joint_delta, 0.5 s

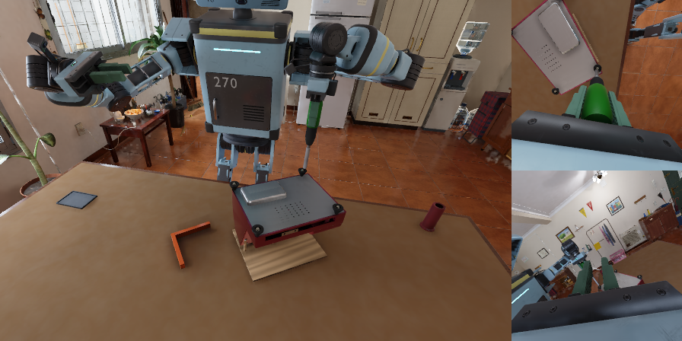R joints 70 33 -32 75 -43 69 -42, 549 -141 521, 2 99 10, 94 2 -34, 18. L joints 98 64 -70 124 -79 106 -38, 348 292 383, 1 0 -100, -99 17 -1, 37. Torso joints 510. Base. Camera 1050 252 649, -82 -15 -55, -20 98 3

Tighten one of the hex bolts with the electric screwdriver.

L499496500505500499509463
